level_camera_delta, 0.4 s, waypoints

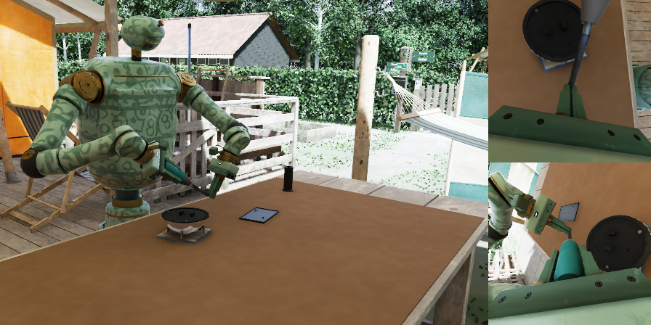R -206 335 1407, 64 58 50, 11 58 -81, 37. L -98 421 1492, -38 88 -29, -61 0 79, 2. Base. Camera 522, 1 20 98, 100 -3 0

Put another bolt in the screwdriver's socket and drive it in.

R499499500501500499490 L497498498499500501499
